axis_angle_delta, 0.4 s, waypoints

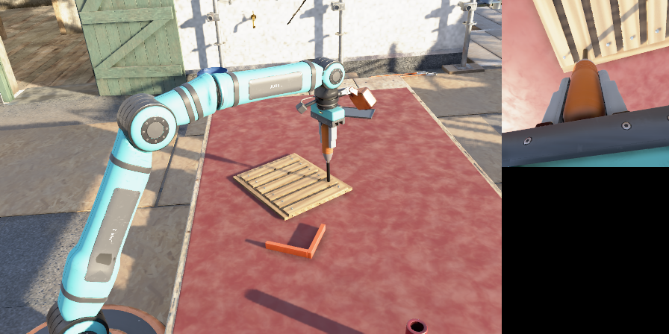R 797 434 164, 2 0 -100, -49 87 -1, 34. Base. Camera 607 -869 832, -4 87 -49, 100 0 -8

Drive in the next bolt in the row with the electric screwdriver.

position: 0.0 0.0 -0.5; rotation: -0.83 0.45 -0.34 0.3; gripper: 2.5
base: 0.0 0.0 0.0
